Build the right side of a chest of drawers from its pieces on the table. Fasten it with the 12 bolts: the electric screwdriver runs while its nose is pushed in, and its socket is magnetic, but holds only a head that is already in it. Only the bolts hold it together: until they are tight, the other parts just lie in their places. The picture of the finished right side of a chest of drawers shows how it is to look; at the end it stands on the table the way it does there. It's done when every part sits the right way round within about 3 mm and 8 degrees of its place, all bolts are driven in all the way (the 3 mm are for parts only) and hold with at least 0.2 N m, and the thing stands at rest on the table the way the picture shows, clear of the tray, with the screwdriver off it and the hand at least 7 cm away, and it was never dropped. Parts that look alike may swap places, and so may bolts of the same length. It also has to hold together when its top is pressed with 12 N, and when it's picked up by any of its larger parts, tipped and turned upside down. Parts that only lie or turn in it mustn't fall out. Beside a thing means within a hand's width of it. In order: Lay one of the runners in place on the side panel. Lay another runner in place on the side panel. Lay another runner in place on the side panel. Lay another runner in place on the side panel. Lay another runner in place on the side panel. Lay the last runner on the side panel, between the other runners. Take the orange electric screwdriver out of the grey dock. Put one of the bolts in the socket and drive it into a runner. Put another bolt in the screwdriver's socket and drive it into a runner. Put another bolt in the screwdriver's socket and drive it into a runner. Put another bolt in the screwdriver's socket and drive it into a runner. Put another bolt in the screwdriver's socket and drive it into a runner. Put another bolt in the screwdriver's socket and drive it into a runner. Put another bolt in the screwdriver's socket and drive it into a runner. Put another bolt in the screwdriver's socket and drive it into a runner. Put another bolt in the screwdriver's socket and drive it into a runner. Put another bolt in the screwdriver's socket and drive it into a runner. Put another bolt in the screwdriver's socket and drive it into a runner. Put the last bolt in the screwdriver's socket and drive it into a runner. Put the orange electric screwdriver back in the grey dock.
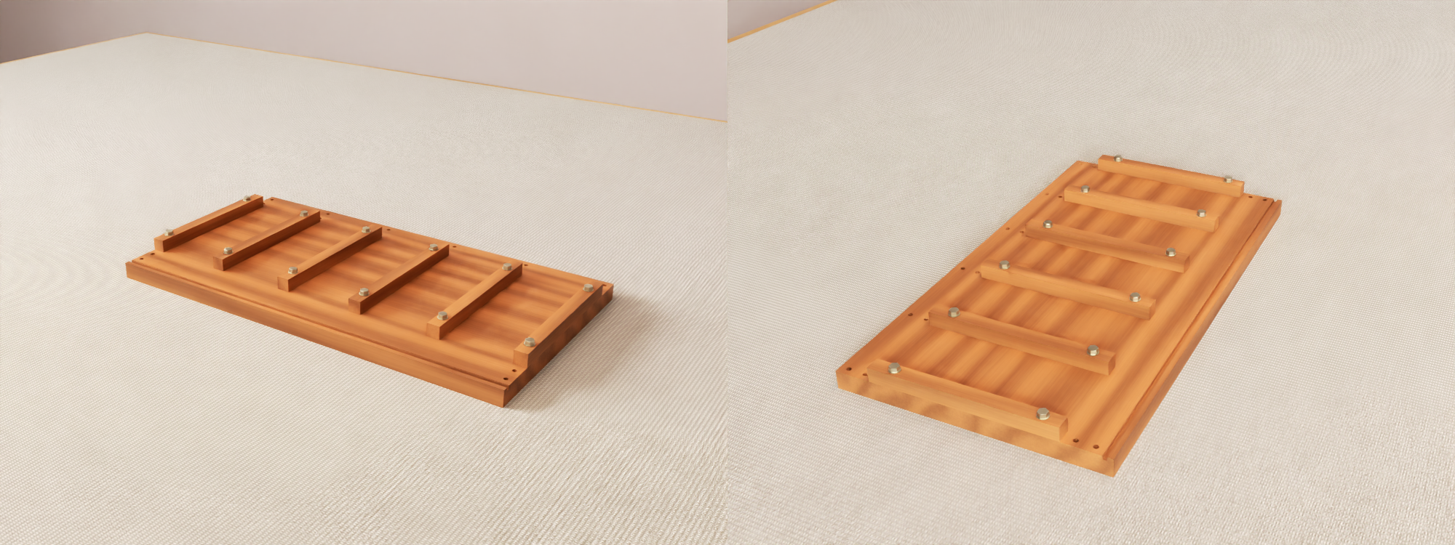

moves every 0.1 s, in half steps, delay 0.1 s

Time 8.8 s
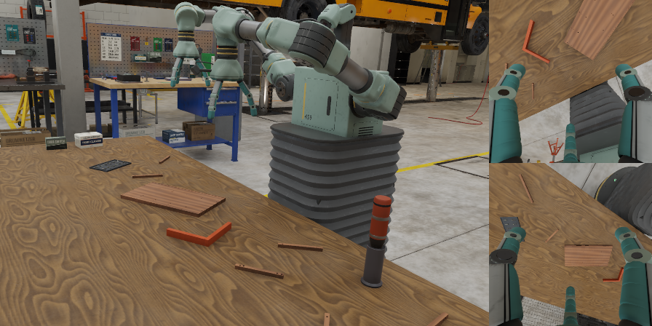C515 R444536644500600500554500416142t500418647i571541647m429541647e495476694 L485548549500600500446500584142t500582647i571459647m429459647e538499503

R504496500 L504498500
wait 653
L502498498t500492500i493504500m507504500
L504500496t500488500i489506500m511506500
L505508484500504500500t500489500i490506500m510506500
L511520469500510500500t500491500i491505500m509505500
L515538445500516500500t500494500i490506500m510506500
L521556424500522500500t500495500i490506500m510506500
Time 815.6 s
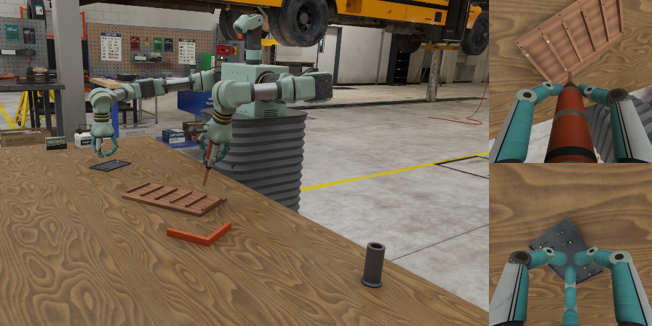C515 R356617666500600500503500600013t500485632i513507632m487507632e387552730 L474589567477592533415465539026t500521645i518490645m482490645e555528568

hold
hold
Lm538517469
hold
hold
hold
hold
hold
hold
hold
hold
hold
hold
hold
hold
hold
hold
hold
hold
Li465521471
hold
hold
hold
hold
hold
hold
hold
hold
hold
hold
hold
hold
hold
Lm539516469
hold
hold
hold
hold
hold
hold
hold
hold
hold
hold
hold
Li464520471
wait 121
Lm538517469
hold
hold
hold
hold
hold
hold
hold
hold
hold
hold
R500500504
R498504502
R492518499
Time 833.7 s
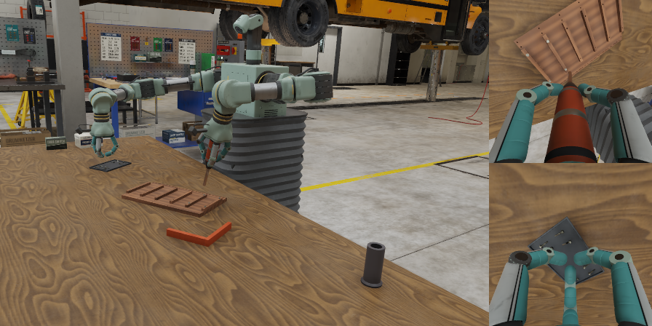C515 R356617666500600500503500600013t500485632i513507632m487507632e387552730 L474589567478592533415465539026t500521645i518490645m482490645e555528568

R486534495500502500500
R482542494
R484544495
R490534497
R496526500
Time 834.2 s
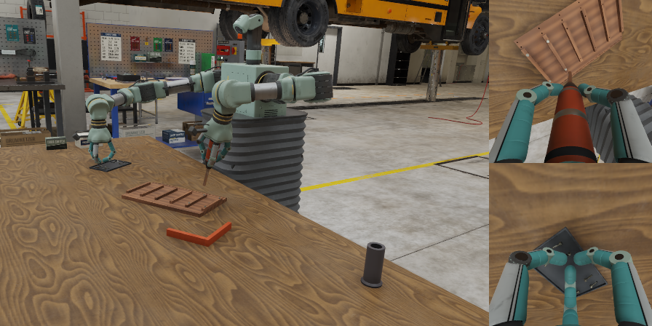C515 R353624665500600500503500600013t500485632i513507632m487507632e388555726 L474589567478592533415465539026t500521645i518490645m482490645e555528568

R500514502
Rt500503500i498499500m502499500
Rt500502499i498499499m502499499
Rt500504498i495498497m505497497
Rt500505497i493496496m507496496
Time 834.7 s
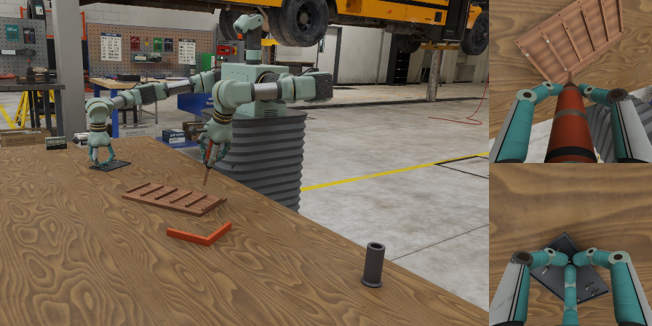C515 R353627665500600500503500600010t500488632i511506632m489506632e389557725 L474589567477592533415465539026t500521645i518490645m482490645e555528568

Rt500503499i496498498m504498498
Rt500503499i496498498m504498498
Rt500503499i496498498m504498498
R503498508e502510498
R505498514
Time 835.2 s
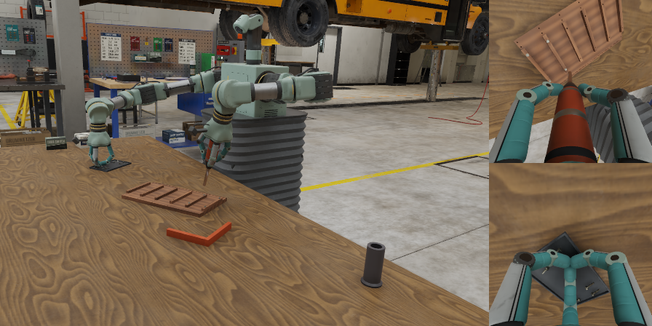C515 R353627665500600500504500600001t500491631i507504630m493504630e389557725 L474589567477592533415465539026t500521645i518490645m482490645e555528568

R506498519t500503499i495497498m504498498
R506498521
R504498520t500503499m504498498
R504498520
Ri497499498m503499499
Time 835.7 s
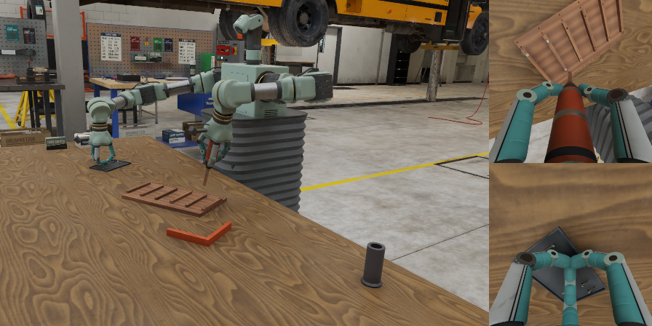C515 R353627668500600500504500600000t500492631i506503630m493503630e388558729 L474589567478592533415465539026t500521645i518490645m482490645e555528568

R503498510t500502499i498499499
Rt500500499i499500500m501500500
Rt500496501i503502501m497502501
Rt500494501i506504502m494504502
Rt500494501i507504502
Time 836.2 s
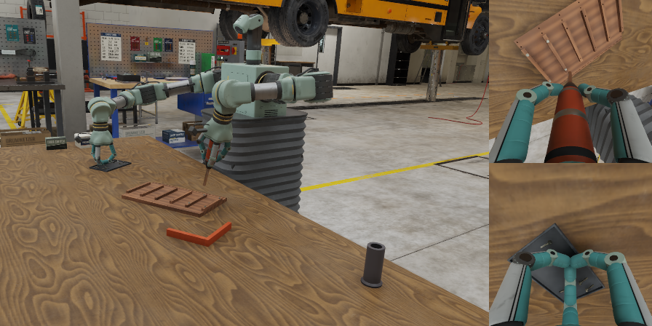C515 R354627669500600500504500600002t500490631i507504631m492504630e388558731 L474589567477592533415465539026t500521645i518490645m482490645e555528568

Rt500496501m496503502
hold
R502494502
R500492502
R502486502500506500500i502501502
R502478502500516500500i500500501
